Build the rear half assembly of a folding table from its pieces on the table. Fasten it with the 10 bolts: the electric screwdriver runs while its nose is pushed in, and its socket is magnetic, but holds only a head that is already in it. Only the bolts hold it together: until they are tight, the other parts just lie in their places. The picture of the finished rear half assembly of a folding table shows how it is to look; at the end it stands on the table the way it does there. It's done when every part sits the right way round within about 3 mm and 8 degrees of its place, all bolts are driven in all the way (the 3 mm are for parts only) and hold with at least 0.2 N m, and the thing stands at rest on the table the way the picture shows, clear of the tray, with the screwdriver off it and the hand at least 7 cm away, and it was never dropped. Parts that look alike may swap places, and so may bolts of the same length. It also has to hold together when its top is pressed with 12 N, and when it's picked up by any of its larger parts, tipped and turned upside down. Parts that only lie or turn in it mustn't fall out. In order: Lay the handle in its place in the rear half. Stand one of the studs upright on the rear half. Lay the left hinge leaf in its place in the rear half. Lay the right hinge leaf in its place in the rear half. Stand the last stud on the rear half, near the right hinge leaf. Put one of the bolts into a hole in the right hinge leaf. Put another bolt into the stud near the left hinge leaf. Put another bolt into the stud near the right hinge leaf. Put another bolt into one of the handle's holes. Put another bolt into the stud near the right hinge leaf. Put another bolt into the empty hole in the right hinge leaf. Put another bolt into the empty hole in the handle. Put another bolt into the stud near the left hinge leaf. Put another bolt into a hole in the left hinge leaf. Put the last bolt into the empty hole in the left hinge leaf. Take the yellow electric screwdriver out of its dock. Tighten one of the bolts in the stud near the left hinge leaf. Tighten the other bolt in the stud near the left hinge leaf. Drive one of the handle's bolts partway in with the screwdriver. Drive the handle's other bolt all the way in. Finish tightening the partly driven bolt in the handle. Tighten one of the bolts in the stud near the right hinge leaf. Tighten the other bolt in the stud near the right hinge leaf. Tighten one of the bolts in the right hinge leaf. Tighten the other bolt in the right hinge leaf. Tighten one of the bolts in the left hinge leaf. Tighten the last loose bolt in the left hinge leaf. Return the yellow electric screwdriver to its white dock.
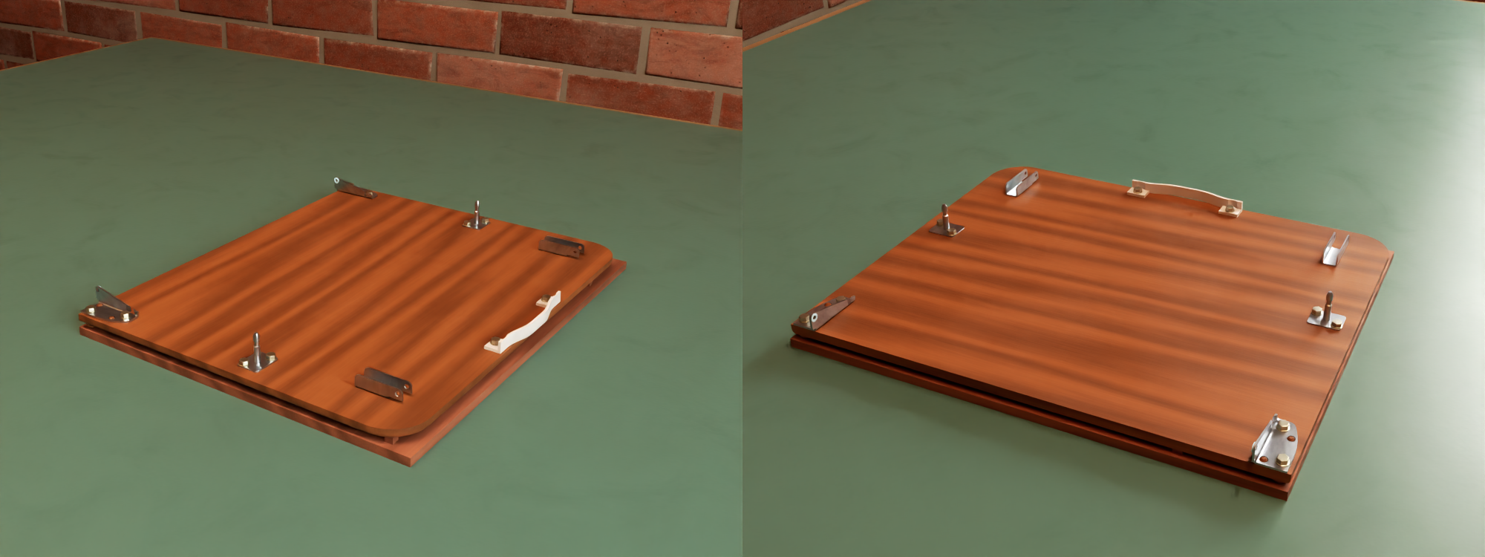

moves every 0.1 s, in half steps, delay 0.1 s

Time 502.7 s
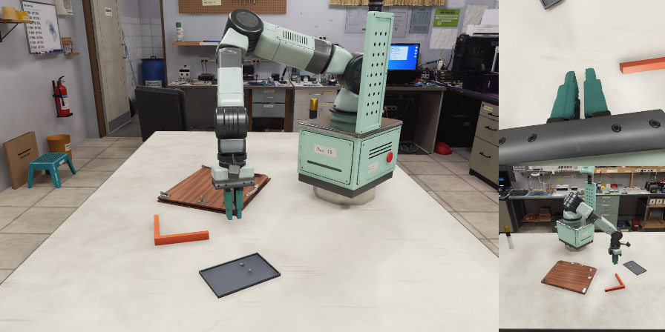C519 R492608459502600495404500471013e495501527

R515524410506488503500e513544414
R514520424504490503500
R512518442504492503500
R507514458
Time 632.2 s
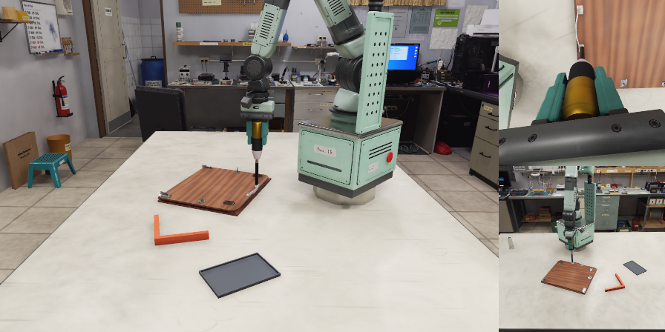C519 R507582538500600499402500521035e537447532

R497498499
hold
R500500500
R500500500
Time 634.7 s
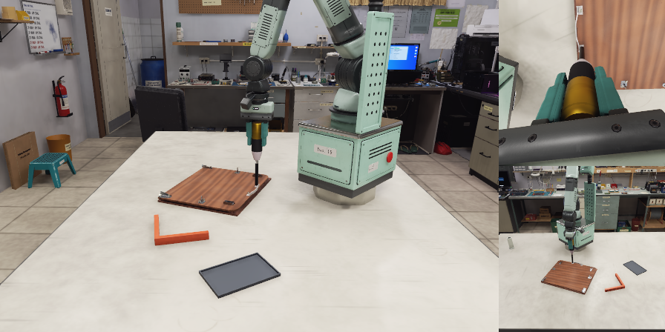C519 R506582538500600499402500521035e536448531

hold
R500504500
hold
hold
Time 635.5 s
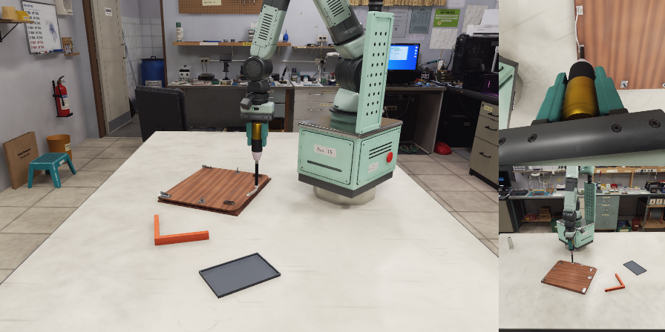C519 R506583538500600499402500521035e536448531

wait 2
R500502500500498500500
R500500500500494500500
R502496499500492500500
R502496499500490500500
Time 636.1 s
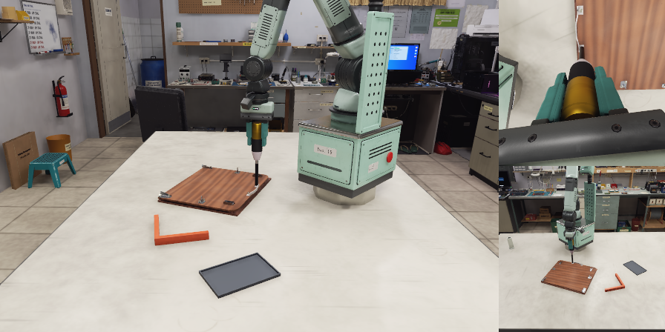C519 R506582538500600499402500519035e536448531

R500494500500492500500
R500488500
R500486500
hold
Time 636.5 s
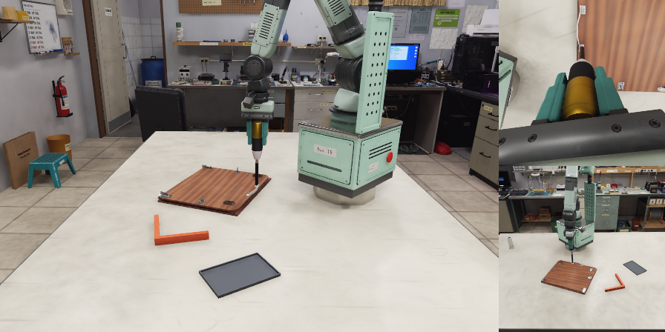C519 R507581538500600499401500515035e537447531

hold
hold
hold
R500496500
R500480500
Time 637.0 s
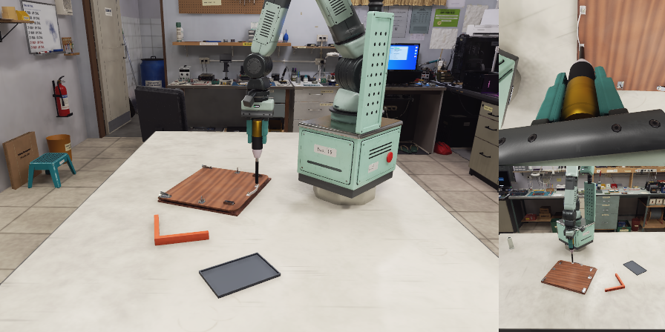C519 R507581538500600499401500514035e538447531

R498468492
R487476466500498500500
R478492442500496500500
R476500438500496500500
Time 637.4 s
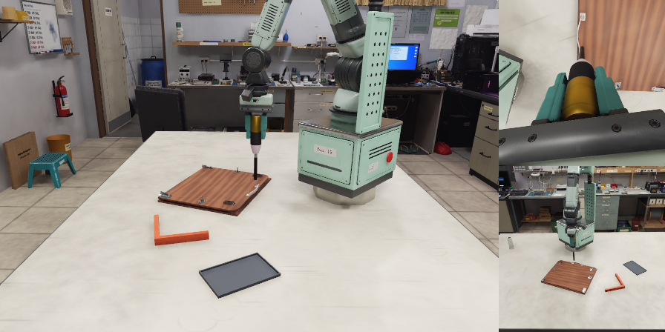C519 R505576535500600499401500514035e542445529

R481502447
R486502465500498500500
R491502475
R496500488
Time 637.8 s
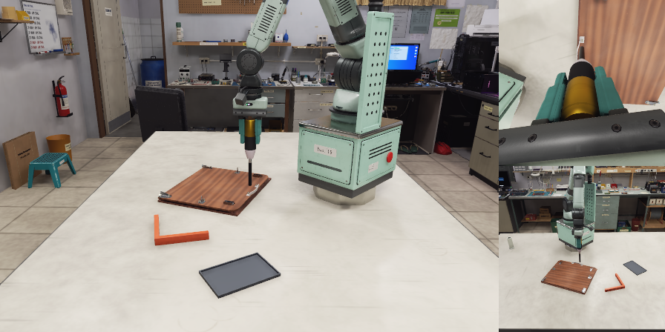C519 R501577524500600500401500512035e541447522

hold
R500498500
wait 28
R499502498
R497510495
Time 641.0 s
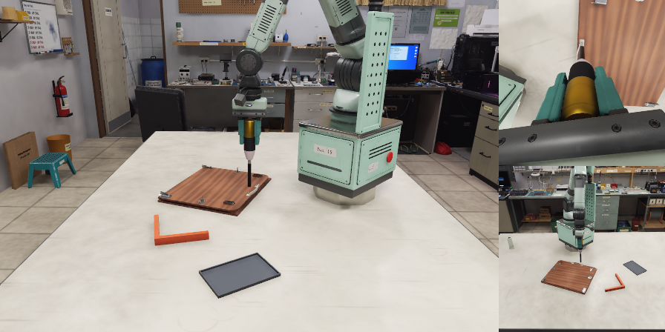C519 R501577522500600499401500512035e540447521

R496514493
R497514495
R498510496
R500508500
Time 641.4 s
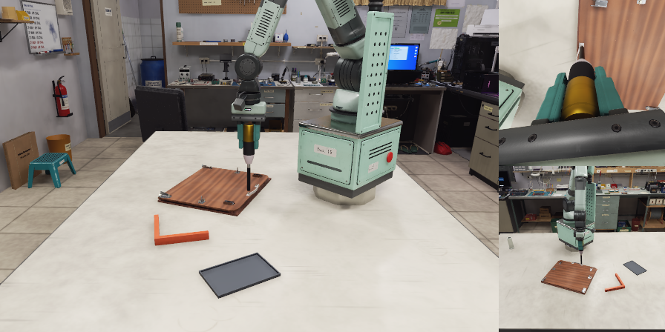C519 R500580521500600500401500512035e538449520

R500504500
R500502500
hold
R500500500
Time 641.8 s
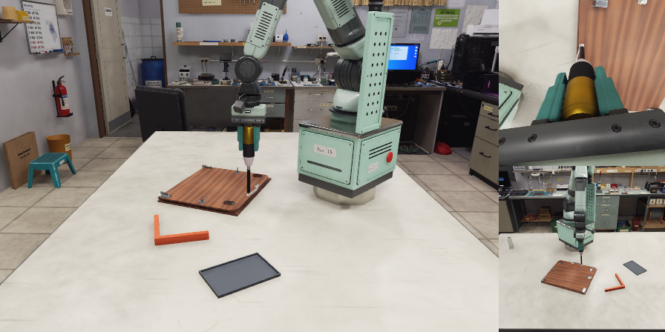C519 R500581521500600499401500512035e536450520

hold
R502500499
hold
hold
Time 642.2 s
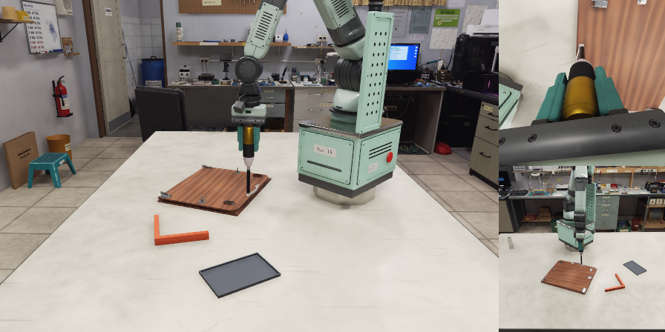C519 R500582521500600500401500512035e536450520

R501498497
hold
R497500499
R496500502
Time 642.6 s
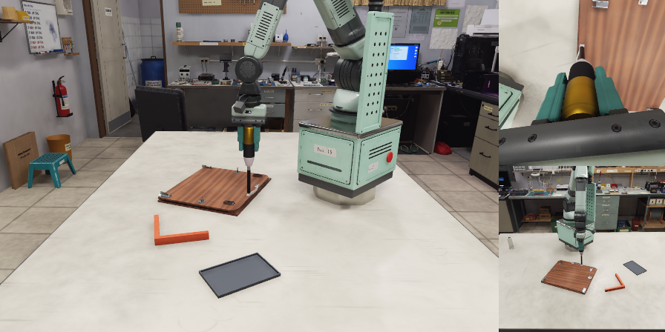C519 R500582520500600500401500511035e536450520

hold
hold
R502498499
hold
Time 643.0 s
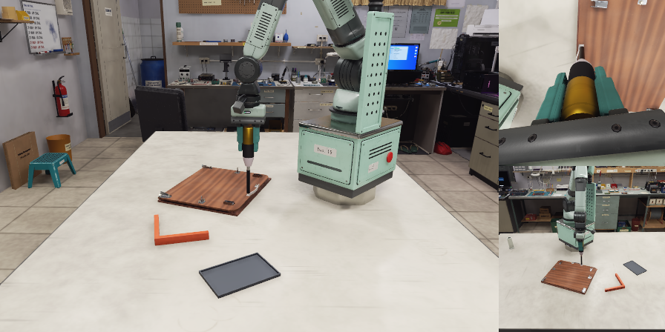C519 R500582521500600499401500512035e536450520

hold
R500500500
hold
hold
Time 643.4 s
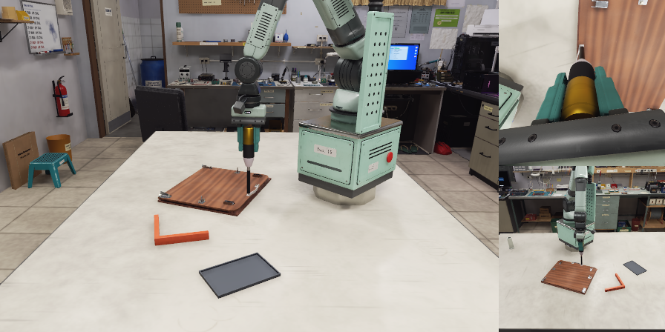C519 R500582521500600499401500512035e536450520

hold
hold
hold
hold
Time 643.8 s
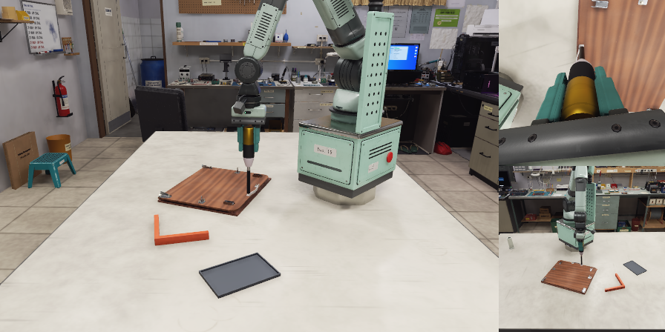C519 R500582521500600500401500512035e536450520

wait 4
R500500500
R500502500
R501504502
R501506502
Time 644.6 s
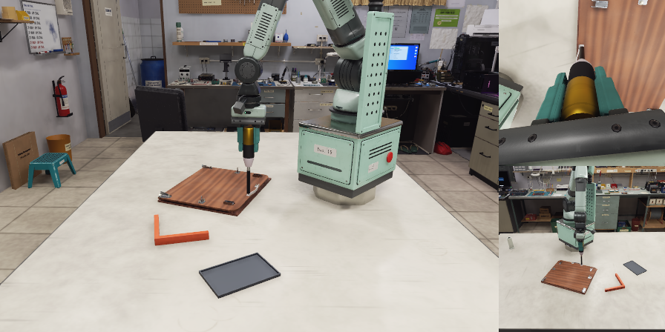C519 R500582521500600500401500512035e536450520

hold
hold
R500504500
hold
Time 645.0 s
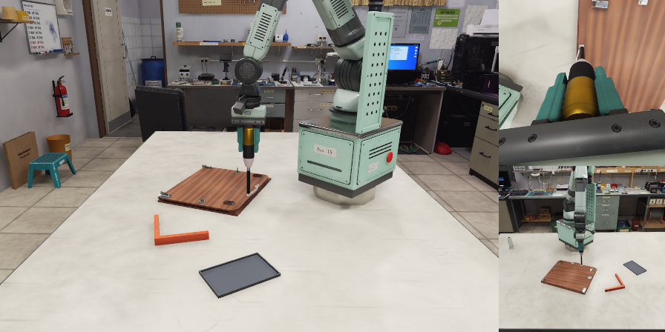C519 R500582521500600499401500512035e535450520

hold
R501506502
hold
hold
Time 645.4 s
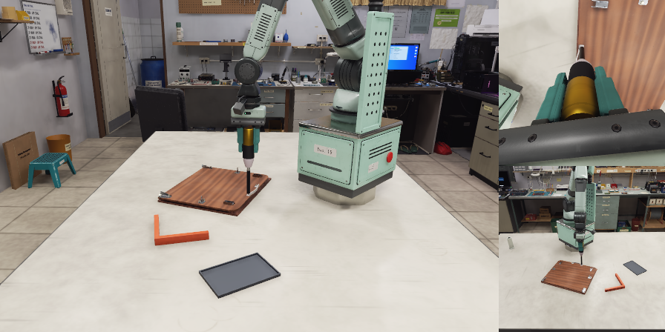C519 R500583521500600499401500511035e535450520

hold
hold
hold
hold
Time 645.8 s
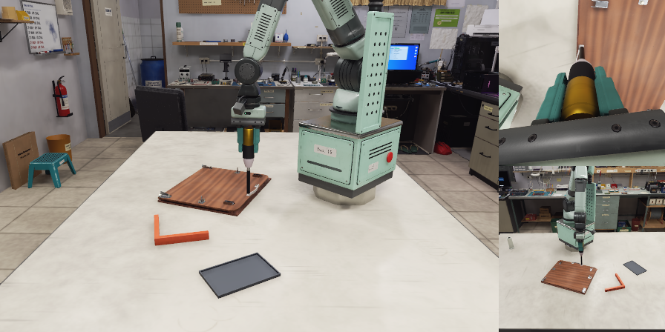C519 R500583521500600499401500512035e535450520

R502506499
hold
hold
R501504502
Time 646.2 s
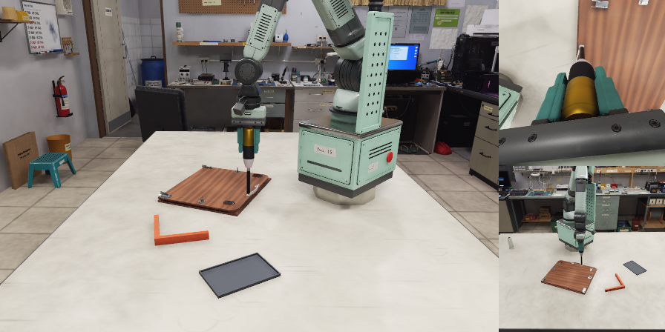C519 R500583521500600500401500512035e535450520

hold
hold
hold
R500506500
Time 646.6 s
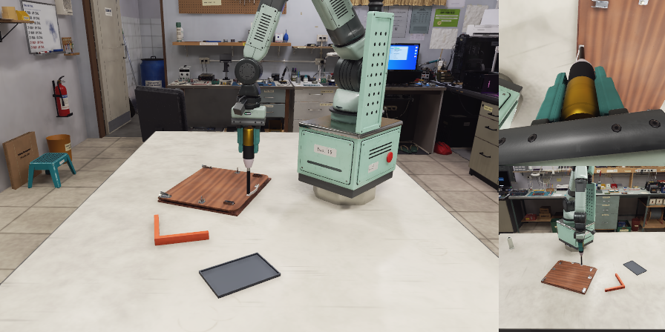C519 R500583521500600499401500512035e535450520

hold
hold
hold
hold
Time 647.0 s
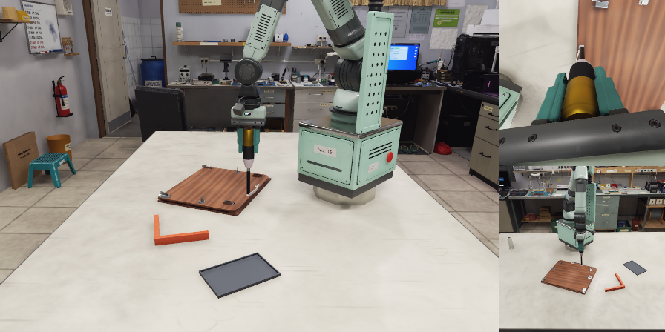C519 R500583521500600499401500511035e535451520

hold
hold
R501506502
hold
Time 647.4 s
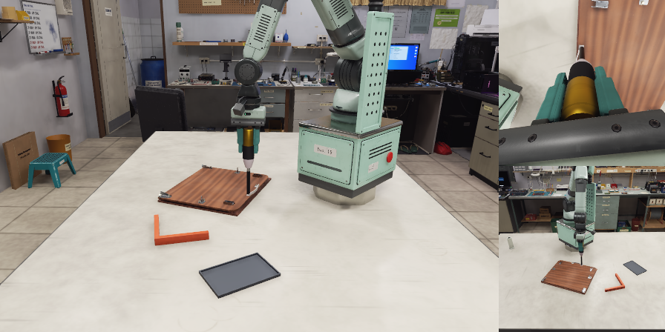C519 R500583521500600499401500511035e535451520

hold
hold
hold
hold
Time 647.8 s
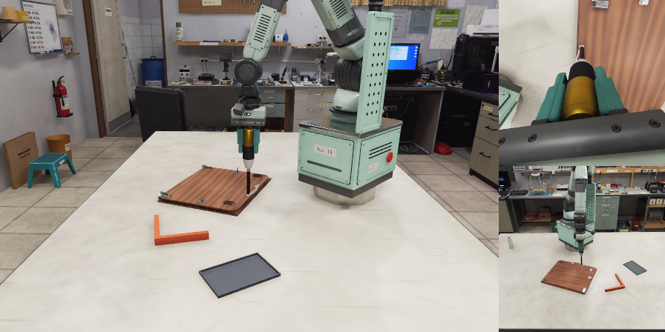C519 R500583521500600499401500512035e535451520

hold
hold
R502506499
hold
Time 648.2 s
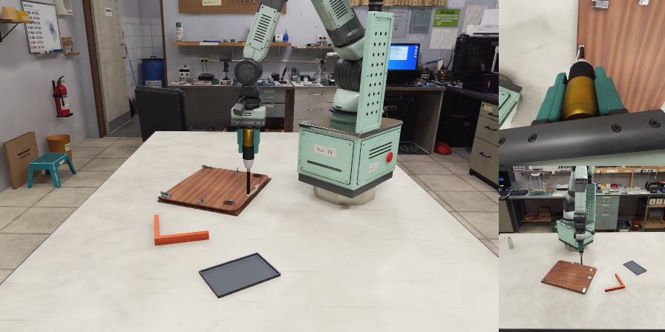C519 R500583521500600499401500512035e535451520

hold
hold
hold
hold
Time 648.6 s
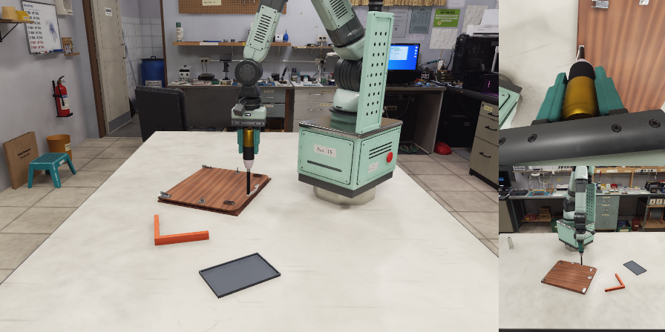C519 R500583521500600500401500512035e535451520

hold
hold
R501506502
hold
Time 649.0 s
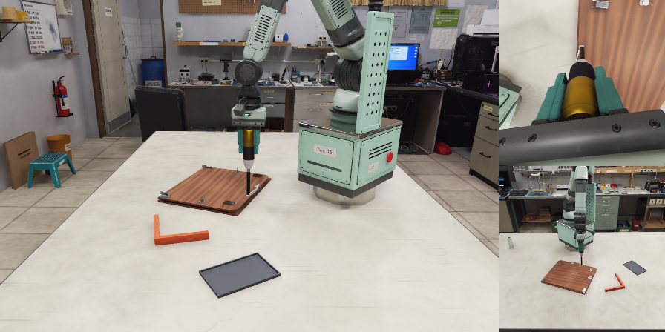C519 R500584521500600500401500511035e534451520

hold
hold
hold
Re497504490
hold
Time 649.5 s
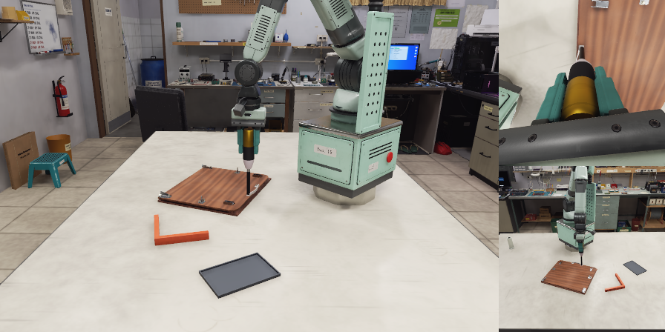C519 R500584521500600499401500512035e534451520

hold
hold
R500502500500498500500
R500500500500494500500
